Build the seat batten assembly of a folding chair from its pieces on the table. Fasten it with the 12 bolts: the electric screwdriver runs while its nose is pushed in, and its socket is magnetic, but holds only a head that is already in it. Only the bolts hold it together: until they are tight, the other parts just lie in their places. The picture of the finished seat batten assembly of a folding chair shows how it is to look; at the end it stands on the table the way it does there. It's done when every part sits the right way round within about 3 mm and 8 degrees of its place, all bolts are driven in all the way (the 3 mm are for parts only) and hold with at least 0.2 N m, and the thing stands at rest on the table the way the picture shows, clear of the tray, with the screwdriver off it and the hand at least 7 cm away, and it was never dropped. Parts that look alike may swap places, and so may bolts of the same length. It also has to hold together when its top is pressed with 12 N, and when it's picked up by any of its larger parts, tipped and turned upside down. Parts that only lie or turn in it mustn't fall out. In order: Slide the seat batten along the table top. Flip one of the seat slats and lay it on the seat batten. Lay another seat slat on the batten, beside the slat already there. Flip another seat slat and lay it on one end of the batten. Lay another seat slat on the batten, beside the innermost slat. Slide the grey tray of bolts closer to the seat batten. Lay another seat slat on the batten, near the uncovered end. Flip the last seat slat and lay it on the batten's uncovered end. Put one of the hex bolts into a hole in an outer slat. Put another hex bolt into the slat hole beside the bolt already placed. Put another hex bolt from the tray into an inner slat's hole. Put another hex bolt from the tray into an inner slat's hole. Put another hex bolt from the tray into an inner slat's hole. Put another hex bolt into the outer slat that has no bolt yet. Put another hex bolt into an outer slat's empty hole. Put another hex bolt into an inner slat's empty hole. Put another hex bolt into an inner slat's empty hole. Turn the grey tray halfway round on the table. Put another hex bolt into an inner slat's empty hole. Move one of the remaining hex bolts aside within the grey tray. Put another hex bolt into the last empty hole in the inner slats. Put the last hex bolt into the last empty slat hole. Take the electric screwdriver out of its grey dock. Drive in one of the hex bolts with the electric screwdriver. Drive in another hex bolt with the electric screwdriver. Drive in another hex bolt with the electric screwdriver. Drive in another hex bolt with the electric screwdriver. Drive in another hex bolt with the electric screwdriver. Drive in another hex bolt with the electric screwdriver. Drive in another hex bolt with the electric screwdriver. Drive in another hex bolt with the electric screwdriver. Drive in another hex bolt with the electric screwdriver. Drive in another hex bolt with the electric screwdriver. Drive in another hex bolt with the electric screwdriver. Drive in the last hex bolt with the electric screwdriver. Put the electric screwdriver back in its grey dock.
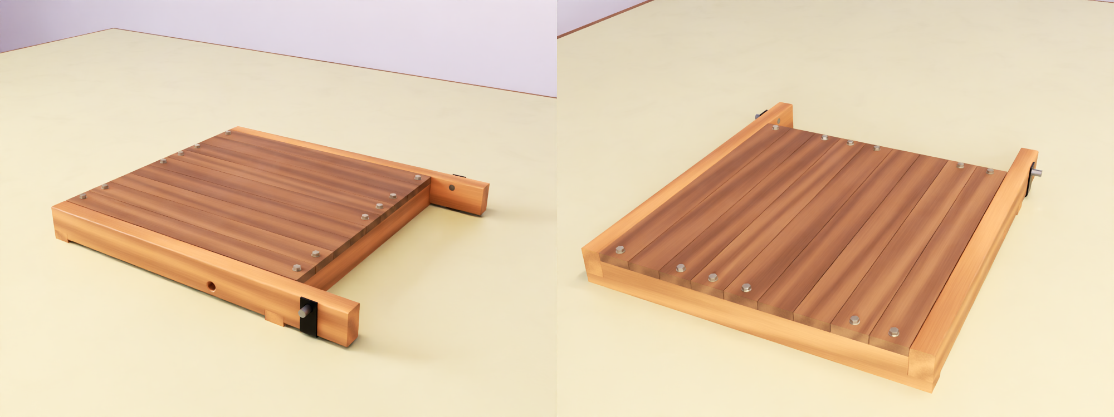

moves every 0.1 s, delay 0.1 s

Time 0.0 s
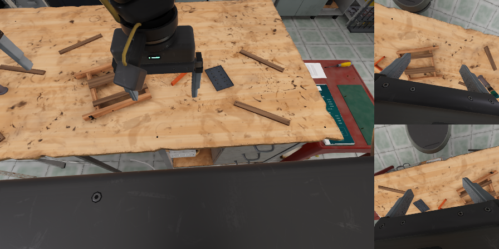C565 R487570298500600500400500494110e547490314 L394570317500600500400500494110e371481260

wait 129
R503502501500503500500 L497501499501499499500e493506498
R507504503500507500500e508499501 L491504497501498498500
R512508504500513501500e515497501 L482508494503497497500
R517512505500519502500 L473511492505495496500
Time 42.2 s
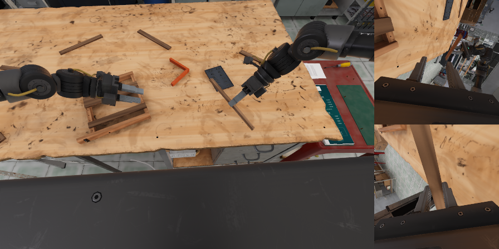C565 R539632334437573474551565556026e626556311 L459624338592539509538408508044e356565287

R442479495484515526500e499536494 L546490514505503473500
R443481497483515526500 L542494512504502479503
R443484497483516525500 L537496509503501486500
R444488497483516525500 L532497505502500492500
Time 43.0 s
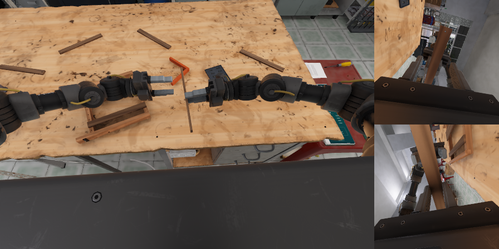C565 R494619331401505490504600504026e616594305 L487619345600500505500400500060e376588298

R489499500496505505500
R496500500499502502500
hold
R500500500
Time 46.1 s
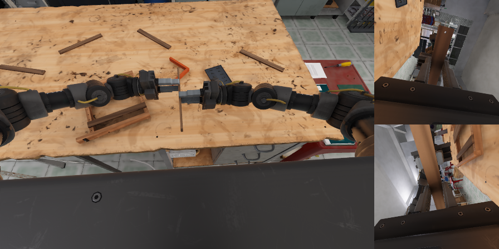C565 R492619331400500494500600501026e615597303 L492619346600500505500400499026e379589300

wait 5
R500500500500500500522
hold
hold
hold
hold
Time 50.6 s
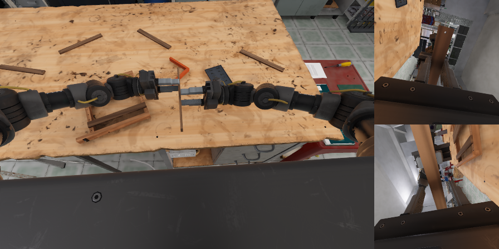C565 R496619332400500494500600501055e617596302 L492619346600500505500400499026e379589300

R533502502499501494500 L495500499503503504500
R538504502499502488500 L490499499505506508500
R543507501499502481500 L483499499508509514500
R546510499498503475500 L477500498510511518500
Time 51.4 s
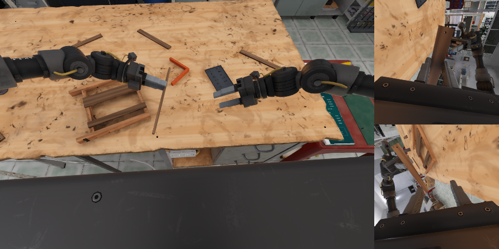C565 R532626332417556501556582494063e639568294 L476620345589542484536412469026e376560308

R558510497497504466497e505464504 L467512501514516525500
R558508498497504465500 L467514501514517525500e521450515
R559507500497504465500 L466517502515516525500
R560507500497504465500 L465518503515516525500e522466511
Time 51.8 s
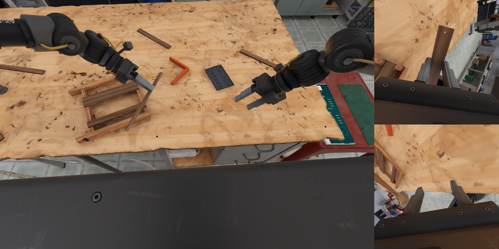C565 R556629330453588502587547486060e640555296 L462625345565573479552437442026e383540314

R556507498498503468500 L464521502514516525500e518482509
R548505498498503471500e484479520 L463521503514516525500e516489508
R537503498498503477500e484479519 L464523503514516525500e515495507
R527501500499502483500e486480515 L464525503514516525500e514502507
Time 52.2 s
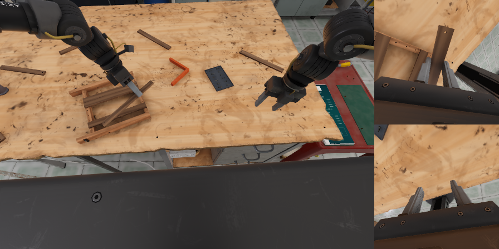C565 R577632329491600501598509480060e635547303 L447634347531594485553470421026e389535317

R516500500499501490500 L468526503513514522500
L474526504511512518500e512510508
L482525503508509514500e508517507
L488522502505505509500
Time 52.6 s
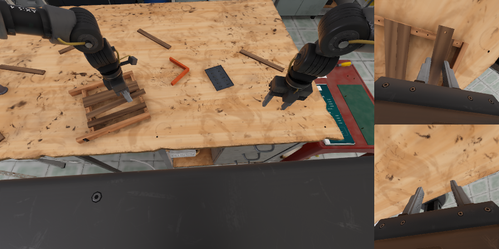C565 R581632330499600500598501479060e632544305 L436646348504600498543496410026e393540319

L494517501502502505500
L498510500
hold
L500501499
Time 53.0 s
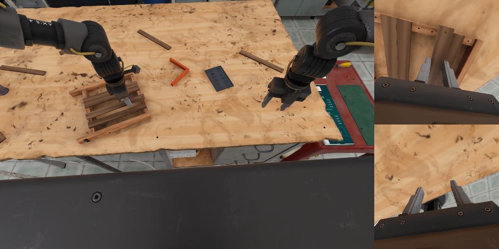C565 R581633329499600500598500479060e632544305 L434651348500600499541500409026e395544320

hold
hold
hold
hold
L500500500
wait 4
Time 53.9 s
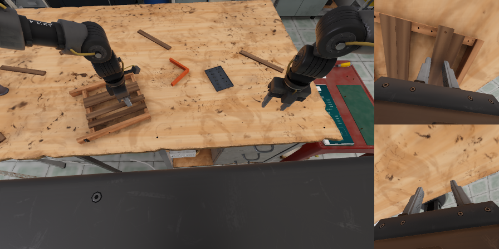C565 R581633329499600500598500479060e632544305 L434651348500600499541499409026e395544320

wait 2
L500501500
L499503499
L497505499500501500500
L496507498
L497508498
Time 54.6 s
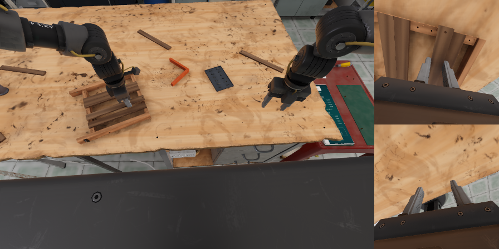C565 R581633329499600500598500479060e632544305 L433653348500600499540499408026e394545320

L498506499
L500504499
L501502498
L501501498
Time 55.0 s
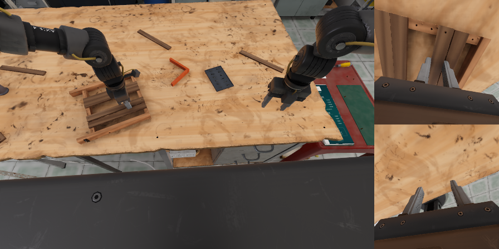C565 R581633329499600500598500479060e632544305 L433655347500600499540499408026e394547320

L501500498
hold
hold
L500500499
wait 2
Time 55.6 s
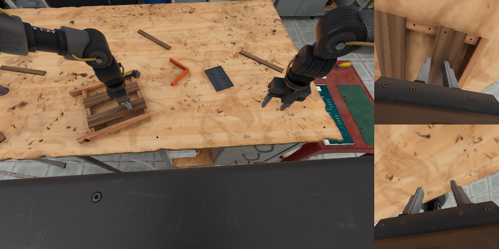C565 R581633329499600500598500479060e632544305 L433655347500600499540500409026e394547320

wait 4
L499500499
L498500499
hold
L499500499500500500515
L500500500501500500510
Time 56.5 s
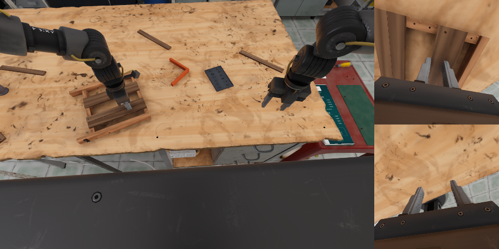C565 R581633329499600500598500479060e632544305 L433655347500600499540499408026e393547320

hold
hold
hold
hold
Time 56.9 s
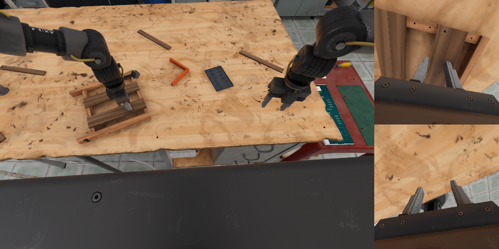C565 R581633329499600500598500479060e632544305 L433655347500600500540500408036e393547320

L500499500
L500496500
L498493499
L494493498
L492494497
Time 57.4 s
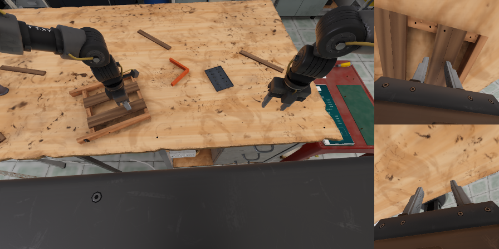C565 R581633329499600500598501479060e632544305 L432653346500600500540500408036e392545319

L493497498
L497499499
hold
L501500500499500500464
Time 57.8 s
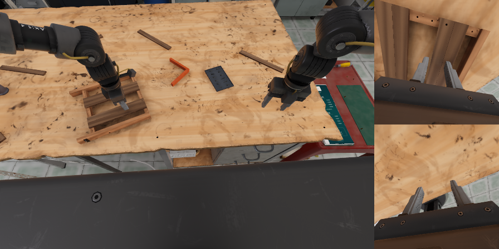C565 R581632329499600500598500479060e632544305 L430652346500600500540500408036e390545318

hold
L500500500500500500500
hold
hold
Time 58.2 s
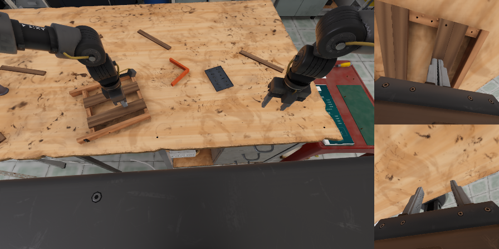C565 R581633329499600500598500479060e632544305 L430652346500600500540500409000e391545318

hold
L500501500
L500505500
L500508500e499510500
L500508500
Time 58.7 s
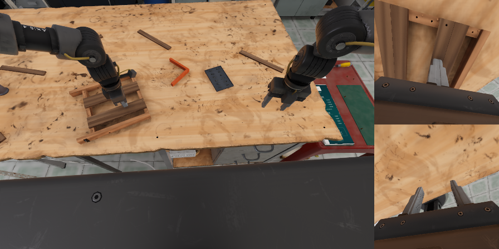C565 R581633329499600500598500479060e632544305 L430654346500600500540500408000e390547318

L500506500e497510499
hold
hold
hold
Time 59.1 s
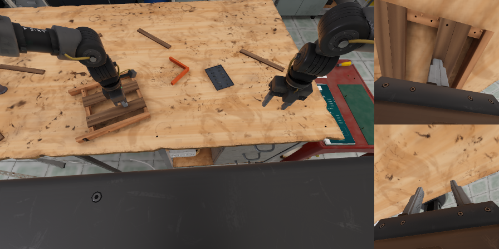C565 R581630330499600500598501479060e632543305 L430653346500600500540500408000e390547318

hold
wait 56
L500499501
L500495501
L497490503501498499500
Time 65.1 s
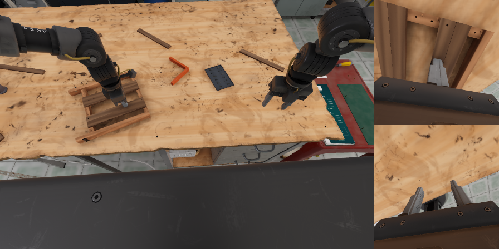C565 R581631329499600500598500479060e632543305 L430652346500600500540500408000e390546318

L493486505503495499500
L487485511506489498500
L482487518509484497500
L474491523512478495500
